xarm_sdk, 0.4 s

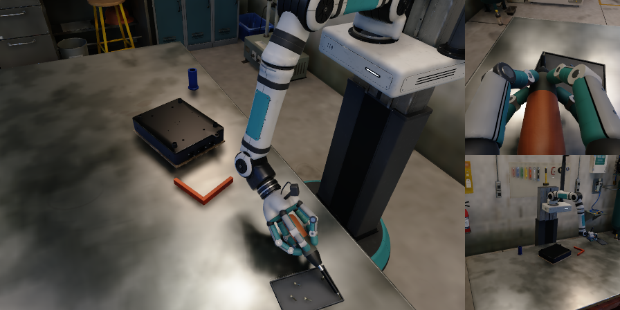R 483 365 60, -17 90 -40, 64 -21 -74, 31, tips 0 -21 146, 21 -6 146, 13 20 146, -14 21 145, -23 -6 146. Base. Camera 874 729 773, -34 -68 -65, -90 43 2
arm.set_servo_cartesian([483.5, 364.6, 59.9, -118.6, -32.6, 26.8])
arm.set_gripper_position(165)
arm.move_thumb(0.0, -21.4, 145.7)
arm.move_index(20.6, -5.9, 145.6)
arm.move_middle(13.1, 19.6, 145.7)
arm.move_ring(-14.0, 20.6, 145.2)
arm.move_little(-22.5, -6.1, 145.8)
base.move(0.0, 0.0, 0.0)

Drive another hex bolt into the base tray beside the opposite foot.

arm.set_servo_cartesian([482.4, 370.1, 60.4, -116.7, -26.3, 23.0])
arm.set_gripper_position(84)
arm.move_thumb(-2.0, -6.4, 137.7)
arm.move_index(-0.3, 3.3, 132.6)
arm.move_middle(-8.1, -6.3, 123.7)
arm.move_ring(6.2, -7.2, 122.2)
arm.move_little(6.5, 8.9, 124.8)
base.move(0.0, -0.1, 0.0)
